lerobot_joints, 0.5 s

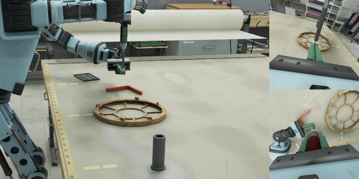R joints 113 2 -84 75 -89 97 -102, 496 48 283, 0 0 -100, -9 -100 0, 32. L joints 59 34 -57 78 -43 55 -96, 495 58 121, -1 -99 -14, -100 1 0, 2. Torso joints 458. Base. Camera 29 -1913 620, 25 93 -28, 97 -25 2
{"right_j1.pos": 112.7, "right_j2.pos": 2.3, "right_j3.pos": -83.5, "right_j4.pos": 75.1, "right_j5.pos": -89.1, "right_j6.pos": 97.0, "right_j7.pos": -101.9, "right_grip.pos": 29, "left_j1.pos": 58.8, "left_j2.pos": 34.0, "left_j3.pos": -57.1, "left_j4.pos": 78.3, "left_j5.pos": -43.0, "left_j6.pos": 54.7, "left_j7.pos": -95.5, "left_grip.pos": 1, "t1.pos": 457.7, "forward.pos": 0.0, "left.pos": 0.0, "turn_left.pos": 0.0}

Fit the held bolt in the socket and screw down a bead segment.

{"right_j1.pos": 112.0, "right_j2.pos": 2.5, "right_j3.pos": -84.0, "right_j4.pos": 75.7, "right_j5.pos": -89.7, "right_j6.pos": 96.2, "right_j7.pos": -77.3, "right_grip.pos": 0, "left_j1.pos": 58.8, "left_j2.pos": 34.1, "left_j3.pos": -57.1, "left_j4.pos": 78.4, "left_j5.pos": -43.0, "left_j6.pos": 54.7, "left_j7.pos": -95.4, "left_grip.pos": 0, "t1.pos": 457.8, "forward.pos": 0.0, "left.pos": 0.0, "turn_left.pos": 0.0}
